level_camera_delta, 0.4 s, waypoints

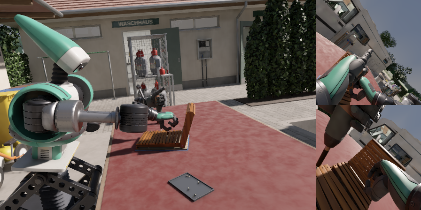R 46 391 1095, 39 91 11, 85 -41 32, 1, tips 18 35 106, 19 58 108, 7 44 74, -10 40 66, -21 39 60. L -16 240 1158, 13 -7 -99, -98 15 -14, 0, tips 66 -95 79, 21 -44 78, 5 -42 77, -11 -35 73, -28 -43 75. Base. Camera 481, -2 22 97, 100 9 0

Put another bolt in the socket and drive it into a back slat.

R500500500500500501499t500500500i500498500m499500500r500500500l500500500 L500504500500500500501t499500500i500500498m500500496r500499497l500500499 B500500500
